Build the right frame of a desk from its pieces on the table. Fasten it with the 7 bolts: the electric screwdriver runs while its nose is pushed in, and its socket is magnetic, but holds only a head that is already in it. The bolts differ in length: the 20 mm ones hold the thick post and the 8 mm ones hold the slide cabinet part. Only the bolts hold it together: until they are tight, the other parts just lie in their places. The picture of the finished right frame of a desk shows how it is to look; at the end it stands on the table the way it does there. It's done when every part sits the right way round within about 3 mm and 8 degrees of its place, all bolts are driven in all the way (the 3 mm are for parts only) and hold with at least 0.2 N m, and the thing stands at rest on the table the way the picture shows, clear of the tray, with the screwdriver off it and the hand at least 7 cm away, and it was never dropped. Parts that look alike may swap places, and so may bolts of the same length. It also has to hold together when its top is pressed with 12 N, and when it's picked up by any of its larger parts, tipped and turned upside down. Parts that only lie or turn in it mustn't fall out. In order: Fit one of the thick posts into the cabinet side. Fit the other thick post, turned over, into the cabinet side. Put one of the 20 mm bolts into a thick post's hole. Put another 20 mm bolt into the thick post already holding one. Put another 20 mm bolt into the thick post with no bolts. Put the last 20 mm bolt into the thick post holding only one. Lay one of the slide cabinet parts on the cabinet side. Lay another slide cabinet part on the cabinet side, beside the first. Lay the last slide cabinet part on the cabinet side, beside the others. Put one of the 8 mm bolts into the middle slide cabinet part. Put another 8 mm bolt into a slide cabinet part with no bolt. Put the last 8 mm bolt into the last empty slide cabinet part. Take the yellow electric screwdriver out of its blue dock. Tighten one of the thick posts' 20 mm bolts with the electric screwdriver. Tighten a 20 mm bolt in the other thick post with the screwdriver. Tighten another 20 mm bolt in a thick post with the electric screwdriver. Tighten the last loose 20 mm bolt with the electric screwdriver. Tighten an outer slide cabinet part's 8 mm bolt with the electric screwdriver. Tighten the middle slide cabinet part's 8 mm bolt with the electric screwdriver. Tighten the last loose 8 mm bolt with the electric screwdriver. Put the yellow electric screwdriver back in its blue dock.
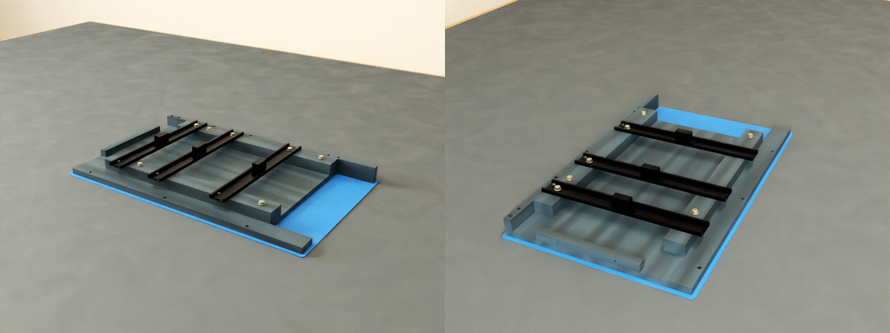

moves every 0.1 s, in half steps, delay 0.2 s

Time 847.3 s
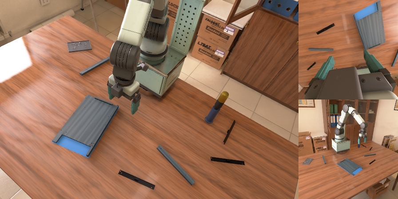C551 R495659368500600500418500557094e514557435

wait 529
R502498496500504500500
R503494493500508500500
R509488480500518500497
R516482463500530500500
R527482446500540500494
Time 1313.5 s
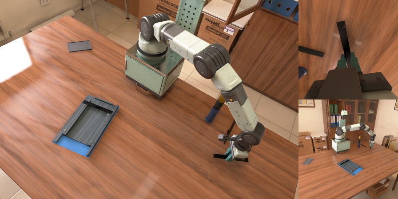C551 R622724352500600499492499400018e570618395

hold
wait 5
R498500499
R487500495500506500500
R467500486500516500500
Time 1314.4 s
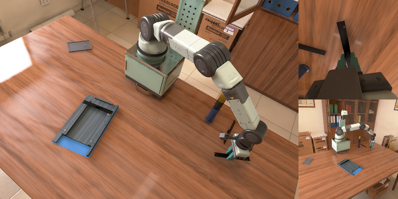C551 R622722352500600500492500400018e570618395

R438502476500530500500
R407502469500546500500
R374502464500562500500e444460485
R342500463500576500500
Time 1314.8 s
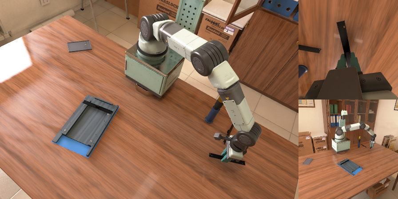C551 R609723347500600500471500404018e564614393

R305500467500594500500
R270498478500612500500e402446491
R241494496502630501500
R221490522502644501500
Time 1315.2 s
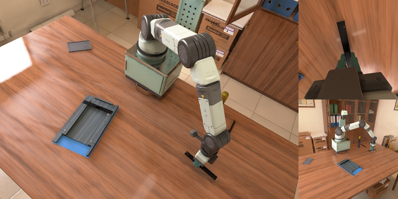C551 R571723341500600500418500442018e547603390

R233486551500642500500
R239482576499644502500
R275482595500634500500
R296480611502628501500
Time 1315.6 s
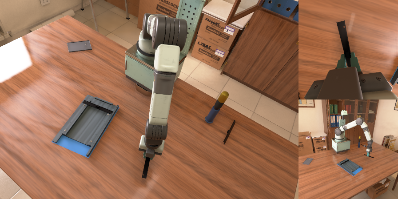C551 R514720350500600499409500542018e520592393

R325480619502618501500
R353480620502608501500
R384482614500594500500
R407484606500584500500
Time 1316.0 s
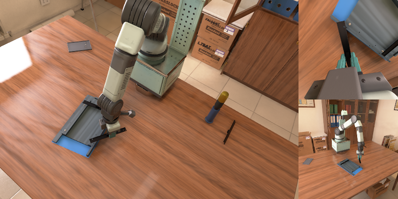C551 R476716374500600500474500596018e500584402

R430486592500568500500
R449488574502554501500
R466492553502536501500
R482496532500520500500
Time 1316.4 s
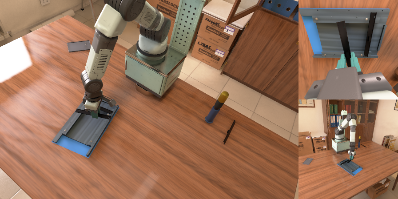C551 R460713394500600500526500597018e489580411

R492498514500510500500
hold
hold
hold
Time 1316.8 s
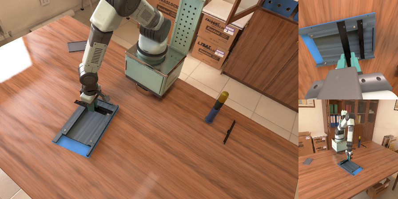C551 R458712398500600500536500593018e488579413

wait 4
R500504500
R500514500
R500528500
R499544502
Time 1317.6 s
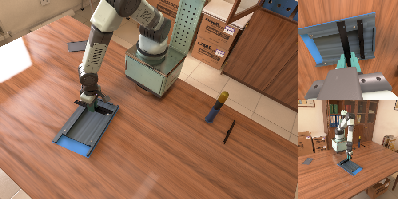C551 R458713398500600500535500594018e487580412

R499554502
R500552500
R501542498
R501528498
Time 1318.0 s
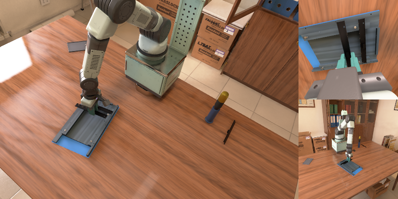C551 R458723398500600500535500594018e480588410

R500514500
hold
hold
hold
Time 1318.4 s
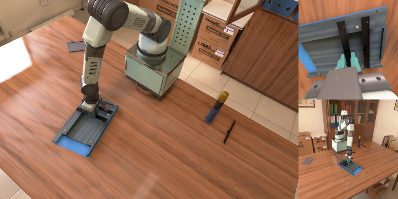C551 R458728398500600500535500594018e478591409

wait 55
R500502500
R502506501
R502508501
R500508500
R499508497
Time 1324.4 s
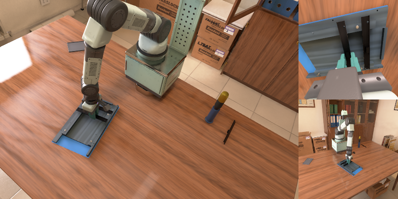C551 R458729398500600500535500594018e477591409

hold
R500504500
hold
hold
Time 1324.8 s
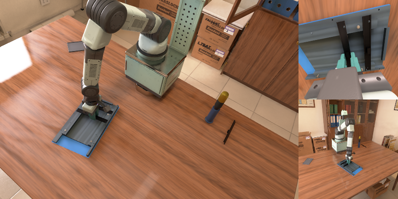C551 R458730398500600500535500594018e477592408

hold
hold
hold
hold
